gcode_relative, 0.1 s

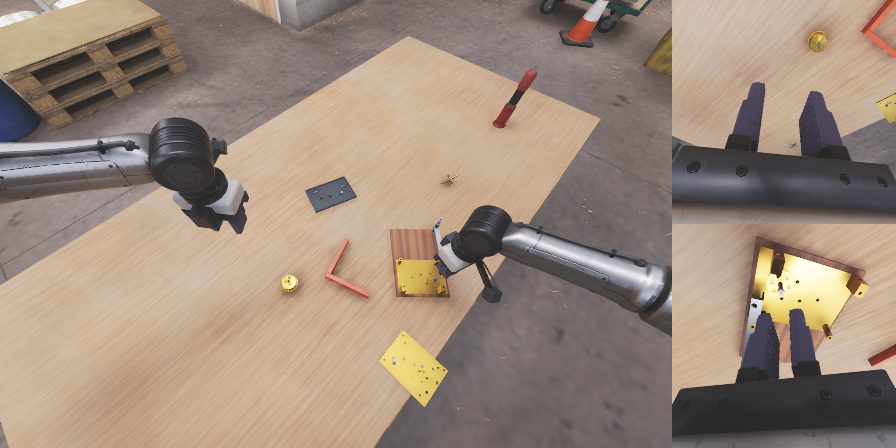R 490 -226 114, -5 3 -100, -56 82 6, 14. L 450 249 287, 0 0 -100, 1 -100 0, 34. Base. Head 8 60. Camera 226 10 718, 50 7 -87, 14 -99 0

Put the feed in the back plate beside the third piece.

M100 (base) 4.1 5.0 0.0
